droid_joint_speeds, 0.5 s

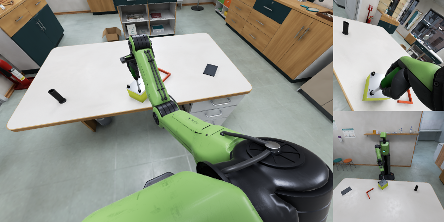R joints 50 -8 78 -92 -9, 684 -71 1000, 0 -1 -100, 97 23 0, 28, tips 14 25 124, 23 68 125, 5 67 125, -11 43 55. Torso joints 692. Base. Head -22 56. Camera 115 -27 1435, 52 -21 -83, -38 -93 0

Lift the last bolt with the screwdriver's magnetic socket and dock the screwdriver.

[0.02, 0.00, 0.02, -0.03, 0.00, 0.87, 0.000, 0.000, 0.000, 0.000, 0.000, 0.000, 0.000, 0.000, 0.000, 0.000, 0.000, 0.000, 0.000, 0.000, 0.000, 0.000, 0.00, 0.00]
